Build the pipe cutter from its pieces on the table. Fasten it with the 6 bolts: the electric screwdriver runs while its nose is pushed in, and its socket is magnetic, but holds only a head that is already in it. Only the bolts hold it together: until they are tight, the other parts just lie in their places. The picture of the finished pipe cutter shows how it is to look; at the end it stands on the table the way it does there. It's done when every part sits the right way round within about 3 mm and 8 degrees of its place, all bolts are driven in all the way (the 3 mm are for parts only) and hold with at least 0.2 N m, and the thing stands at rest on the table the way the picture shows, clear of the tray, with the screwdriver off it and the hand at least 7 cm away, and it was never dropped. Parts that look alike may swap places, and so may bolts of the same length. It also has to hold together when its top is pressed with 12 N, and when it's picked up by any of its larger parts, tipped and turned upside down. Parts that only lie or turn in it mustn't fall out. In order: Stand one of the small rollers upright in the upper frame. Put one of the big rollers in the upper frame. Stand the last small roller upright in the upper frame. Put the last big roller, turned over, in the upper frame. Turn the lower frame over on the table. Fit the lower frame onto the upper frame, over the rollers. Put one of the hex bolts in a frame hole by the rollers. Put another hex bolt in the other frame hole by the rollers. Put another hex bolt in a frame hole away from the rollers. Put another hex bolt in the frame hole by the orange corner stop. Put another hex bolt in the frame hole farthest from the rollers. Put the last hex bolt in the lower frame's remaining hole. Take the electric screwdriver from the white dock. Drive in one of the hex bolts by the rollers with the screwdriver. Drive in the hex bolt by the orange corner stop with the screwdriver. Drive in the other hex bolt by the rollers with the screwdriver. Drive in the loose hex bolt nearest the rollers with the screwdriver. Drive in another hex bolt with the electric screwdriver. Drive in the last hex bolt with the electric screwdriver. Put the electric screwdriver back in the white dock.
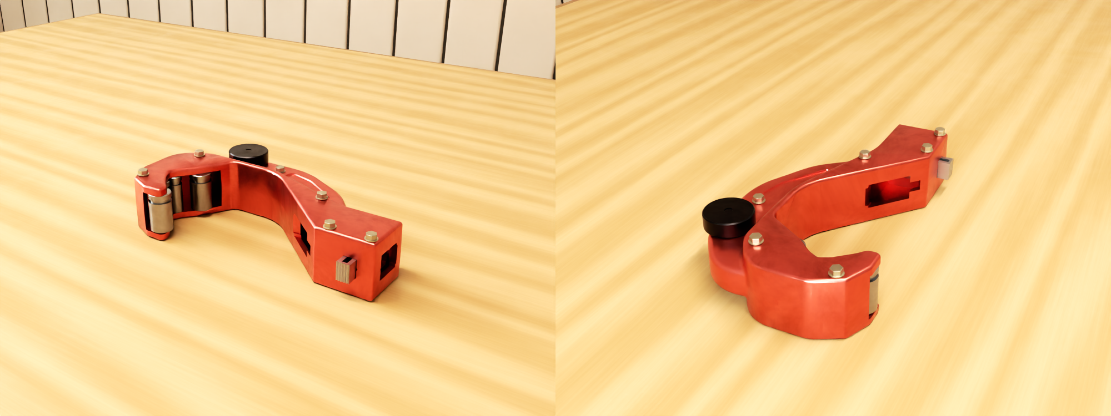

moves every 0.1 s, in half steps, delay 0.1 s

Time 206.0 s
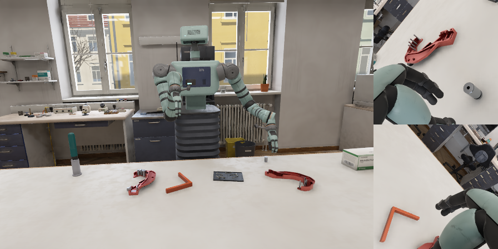C513 R487547532499600500505500400081t513490603i518589604m503589605e472560598 L622610557500600500496500600030t512482604i518440605m504439606e615556652

L456512487
L452522483
L460530484
L475524489
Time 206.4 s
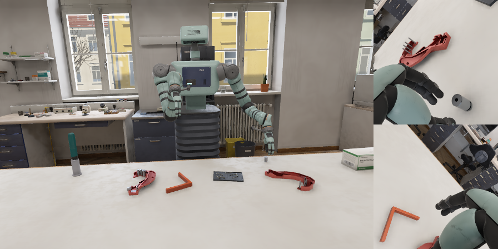C513 R487547532499600500505500400081t513490603i518589604m503589605e472560598 L615613555501600500495500600030t512482604i518440605m504439606e610560650

L492516497
hold
hold
hold
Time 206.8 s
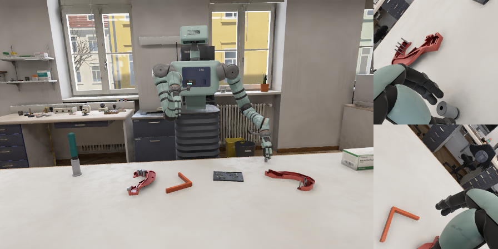C513 R487547532499600500505500400081t513490603i518589604m503589605e472560598 L612618553501600500495500600030t512482604i518440605m504439606e607561648

hold
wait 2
L498498500
hold
L500498500
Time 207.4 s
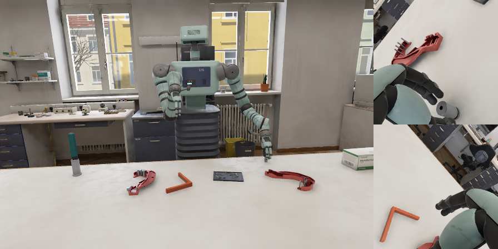C513 R487547532499600500505500400081t513490603i518589604m503589605e472560598 L612618553501600500495500600030t512482604i518440605m504439606e607561648

L500500502
hold
L498498500
Lt500498500i500501500m500502500
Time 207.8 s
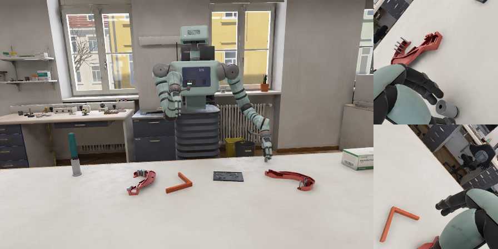C513 R487547532499600500505500400081t513490603i518589604m503589605e472560598 L613619553501600500495500600030t512482604i518440605m504439606e607561648

Lt500494500i500504500m500506500
L498496502
Lt500495500i500504500m500505500
Lt501500500i499500500m500501499
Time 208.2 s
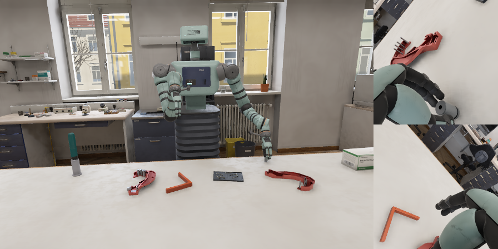C513 R487547532499600500505500400081t513490603i518589604m503589605e472560598 L613619553501600500495500600021t513477604i518443605m504444606e607561648

Lt500496499i500502500m500502499
Lt501492498i500505499m500503499
Lt500491498i500506499
Lm500503499
Li499505499
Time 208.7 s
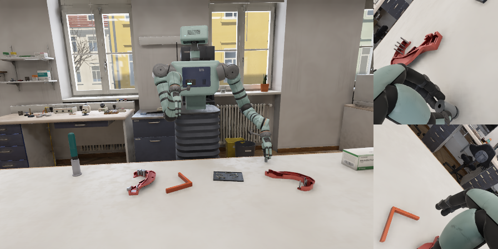C513 R487547532499600500505500400081t513490603i518589604m503589605e472560598 L613619553501600500495500600013t513472604i518446605m504447605e607561648

Lt501494498m500503499
hold
hold
hold
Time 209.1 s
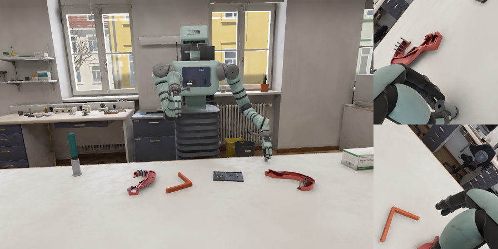C513 R487547532499600500505500400081t513490603i518589604m503589605e472560598 L613619553501600500495500600012t513472604i517447605m504448604e607561648

hold
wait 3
Lt500494499
hold
Lm500502500
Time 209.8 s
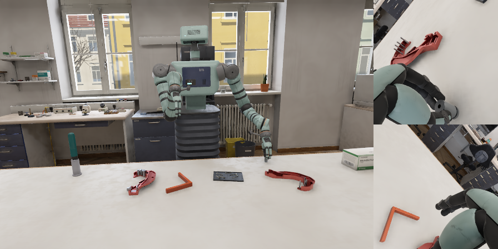C513 R487547532499600500505500400081t513490603i518589604m503589605e472560598 L613619553501600500495500600012t513472603i517447605m504448604e607561648

Lt500493498i500505499
Lt500492498m500503500
Li500506498m500503499
hold
Lm500503499
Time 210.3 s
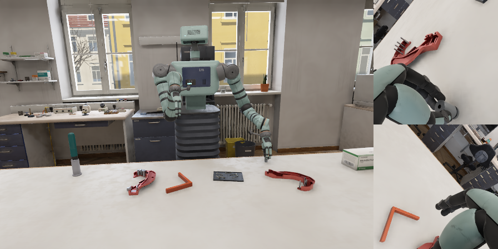C513 R487547532499600500505500400081t513490603i518589604m503589605e472560598 L613619553501600500495500600012t513472604i518447605m504448605e607561648

hold
Li500505499
hold
hold
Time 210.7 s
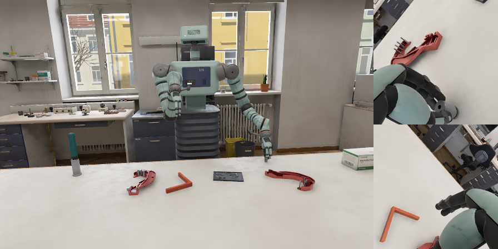C513 R487547532499600500505500400081t513490603i518589604m503589605e472560598 L613619553501600500495500600012t513472604i518447605m503449605e607561648

hold
hold
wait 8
Rt500502501i500498501m500497500
Rt500508501i500492501m500492500
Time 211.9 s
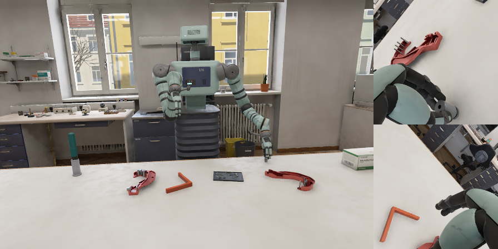C513 R487547532499600500505500400081t513490603i518589604m503589605e472560598 L613619553501600500495500600012t513472604i518447605m503449605e607561648

Rt500511501i500489501m500488500
Rt500513500i500488500m500488500
Rt500512500i500489500m500488500
Rt500512500i500489500m500488500
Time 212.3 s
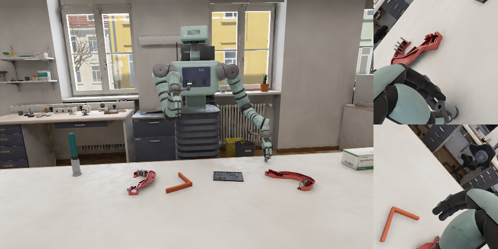C513 R487547532499600500505500400062t513502605i518576605m503577605e472560598 L613619553501600500495500600012t513472604i518447605m503449605e607561648

Rt500514500i500488500m500488500
Rt500507500i500492500
Rt500510499i500495499m500498499
Rt502521495i500488497m500494498
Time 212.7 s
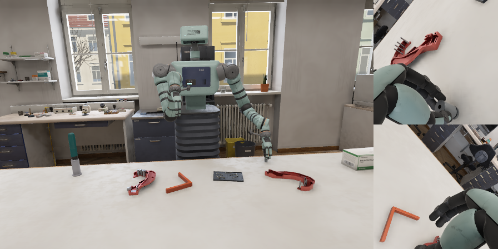C513 R487547532499600500505500400037t513515605i518564605m503564605e472560598 L613619553501600500495500600012t513472604i518447605m503449605e607561648

Rt503533489i499480495m500489497
Rt503529488i499481494m500488497
Rt499486503i500507502m500501501
Rm500505503
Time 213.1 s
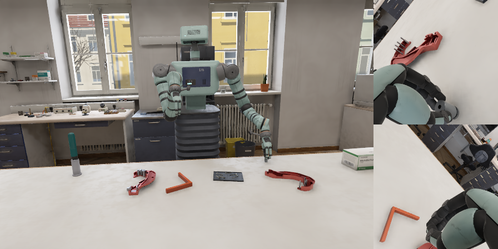C513 R487547532499600500505500400000t515542597i517549602m503554602e472560598 L613619553501600500495500600012t513472604i518447605m503449605e607561648

Rt498478507
hold
Rm500501500
hold
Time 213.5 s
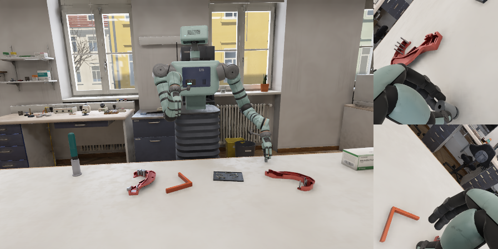C513 R487547532499600500505500400029t513519604i517561605m503560606e472560598 L613619553501600500495500600012t513472604i518447605m503449605e607561648

hold
hold
hold
Lt501491498
hold
hold
Lm500503499
Lt501492497
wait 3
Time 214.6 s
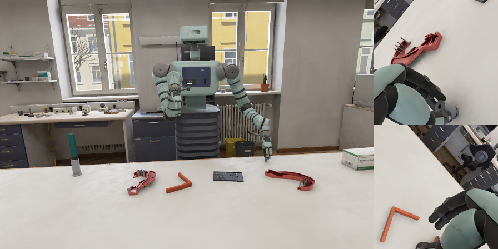C513 R487547532499600500505500400030t512518604i517561605m503561605e472560598 L613619553501600500495500600012t513472604i518447605m503449605e607561648

hold
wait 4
R498498502 L498494502
R498504500500498500500 L498478502
R496514498500496500500e464506498 L496458500500502500500
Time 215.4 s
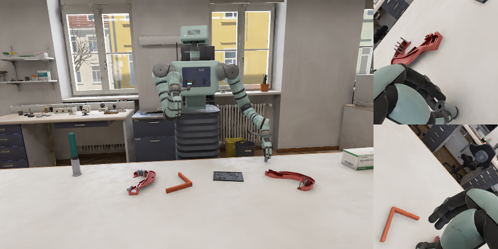C513 R487547532499600500505500400030t512518604i517561605m503561605e471560598 L613618553501600500495500600012t513472604i518447605m503449605e607561648

R496522496500494500500e441508495 L490448499502506500500
R495526494500492500500e431506496 L484448498504510500500
R495528494500490498500e427502496 L481460496510518499500
R497528494500490498500e425498494 L479478496514528498500
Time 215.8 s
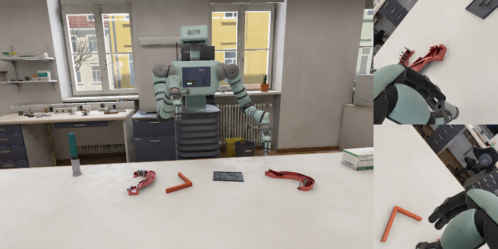C513 R487552530498600500510500401030t512518604i517561605m503561605e461561598 L610608553501600502501498600012t513472604i518447605m503449605e610560648

R497530494500492498500e431496496 L477488494514534498500
R497530494500492498500 L475492495514534498500
R496526496500492496500 L473494495516534498500e518490460
R496520498501494494500 L471492493516534496500
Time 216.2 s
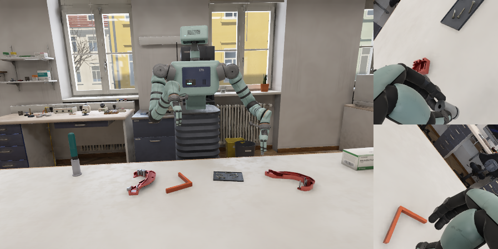C513 R487559529499600500517500401030t512518604i517561605m503561605e447560597 L605606552505599513525486596012t513472604i518447605m503449605e616557641

R496514498503496490500 L469492493513534494500
R498510498503496488500 L469494495513534494500
R498510498501496488500 L470494497513534492500
R498512498503498488500 L469492495513534492500
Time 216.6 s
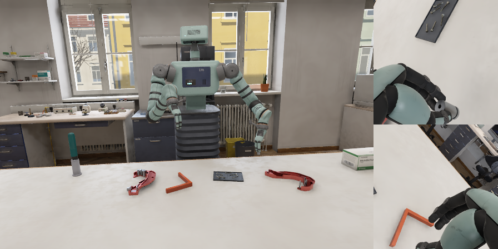C513 R487563528506600502520500402030t512518604i517561605m503561605e443561599 L599606550513597521548475584012t513472604i518447605m503449605e619555632

R496512498503498488500 L469492495513534492500
R496510496503498488500 L470494497513534492500
R498510498503496488500 L470494497511534491500
R498510500503496490500 L470494497509534489500
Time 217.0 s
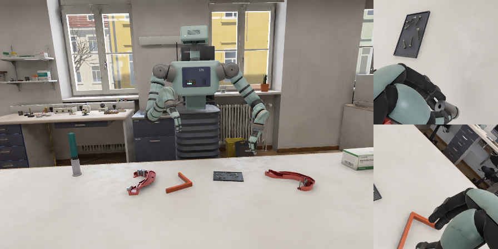C513 R487566527515599504522501402030t512518604i517561605m503561605e441561601 L593605549526593525566464566012t513472604i518447605m503449605e619553622

R496508500503498490500 L469494495509532489500
R498508500501498488500 L469494495509532489500e482500462
R498510500501498488500 L469494495509534487500
R496510498503496488500 L468494498507534487500
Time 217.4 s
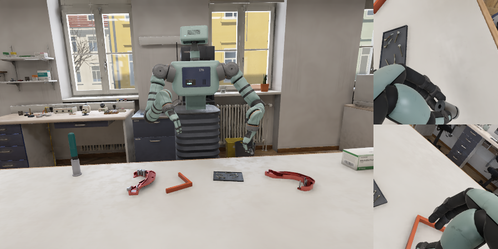C513 R487569527524597506524500403030t512518604i517561605m503561605e439562603 L587604548540589523577454545012t513472604i518447605m503449605e617552614

R496510498503496488500 L470492499505534487500m501504498
R498510498503498488500 L470492499504534485500
R498510498503498490500 L470492499504532485500
R498510498503496490500 L470492497504532485500m500503499
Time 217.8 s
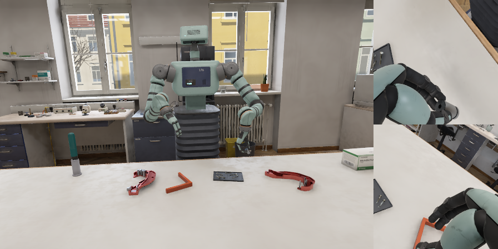C513 R486572526532594509526500404030t512518604i517561605m503561605e438562605 L581603547555583514580444522011t513472604i518447605m504449605e613551607

R498510500503496488500 L469494495502534486500
R496510500503498488500 L470494497502534486500
R496510498503498490500 L472494499500532486500
R498510498503496490500 L470494499498534486500
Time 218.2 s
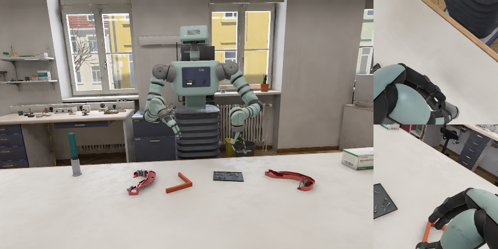C513 R486574525540591512529500404030t512518604i517561605m503561605e437562606 L575602545565576500576435501012t513472604i518447605m504449605e608551601

R500508500503498488500 L470494499498534486500
R500506500503500488500 L472494499498534486500e475504489
R500506500503498490500 L472496501496534486500
R500506500503498490500 L472496501496532484500
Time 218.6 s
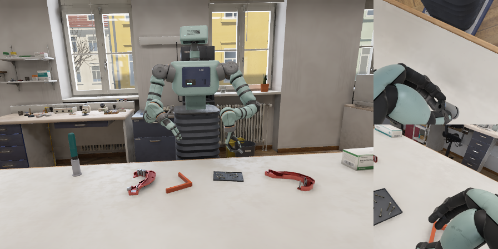C513 R486576525547587515530500405030t512518604i517561605m503561605e437563607 L569602544571568481566427483011t513472604i518447605m504449605e604551597

R500506500503500488500 L472496501494532487500
R498506500505498487500 L472496501492534487500
R498508500505498489500 L472496501492534487500
R500506498503500490500 L472494499493534489500
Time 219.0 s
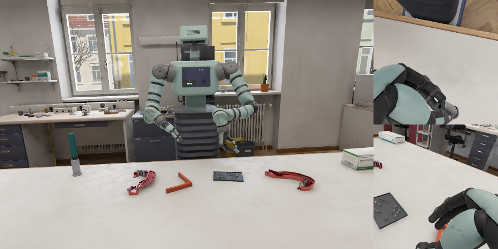C513 R486578525554582519532500405030t512518604i517561605m503561605e437563607 L562601543570559460552419471011t513472604i518447605m504449605e600551595

R500506498503500490500 L474496499493534489500
R500506500505498489500 L476496501490534487500
R500506500505498487500 L478496502489534489500
R498506498503498488500 L478496502489534491500
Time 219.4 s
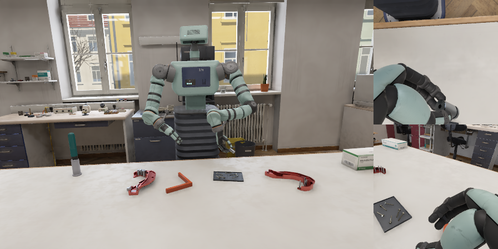C513 R486580524561576522533501406030t512518604i517561605m503561605e437563607 L556600542562549439535413466011t513472604i518447605m504449605e598551594

R498506500503500490500 L476496501489534491500
R498506500505500489500 L474496499487534491500
R498508500505498489500 L476496499487534493500
R498508498503498490500 L476494499487534493500
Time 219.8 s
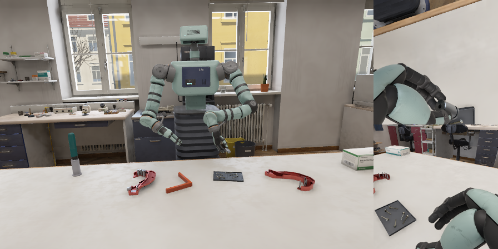C513 R486582524567570525534501406030t512518604i517561605m503561605e438562606 L550600541547539421520408466011t513472604i518447605m504449605e598550592

R500508500503498490500 L476494499487532493500
R500506500505500489500 L478496500487532495500
R500506500505500489500 L480494498486534498500
R502506500503498488500 L480494498486534498500
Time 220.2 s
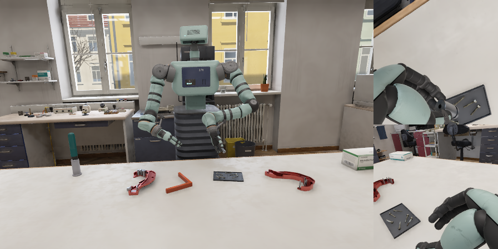C513 R486584523573563528535501406030t512518604i517561605m503561605e438562605 L544599540526529408508404472011t513472604i518447605m504449605e599548590

R502506500503498488500 L478496500486534498500
R500506500505500489500 L480496498486534498500
R500504500505500489500 L479496496484534500500
R500504500503498490500 L479496496484534502500
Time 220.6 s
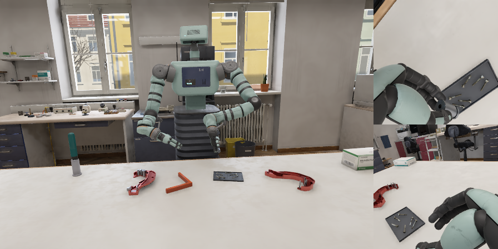C513 R486586523578555530536501407030t512518604i517561605m503561605e439562604 L539598539502518402500402482011t513472604i518447605m504449605e602544587

R498506500503498490500 L479496496486534502500
R500506500503498490500 L479496496486536504500
R502504500505500489500 L477496496484536504500
R502504500505500489500 L477496494484534504500
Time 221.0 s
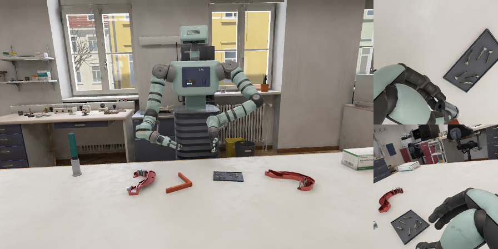C513 R486588522582548533537500407030t512518604i517561605m503561605e440561602 L533597538476506403499400494011t513472604i518447605m504449605e604540584

R502504500503498490500 L477494493487534506500
R502504502503498490500 L477494494487534506500
R502504502505498489500 L479496494487534508500e502478482
R504504502505500489500 L479496492489534507500
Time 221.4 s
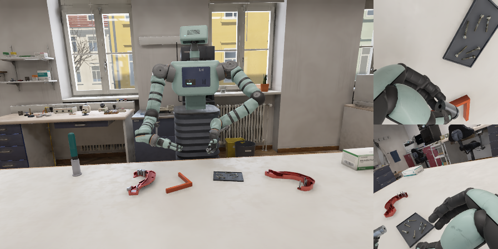C513 R486589522585540535538500408030t512518604i517561605m503561605e441561600 L527597537452495412503400505011t513472604i518447605m504449605e605536581

R506508503503500492500 L477496491489534507500
R511512505 L475494493487534510500
R515512506e498498498 L475494495487534511500
R515508508 L477494494489534511500
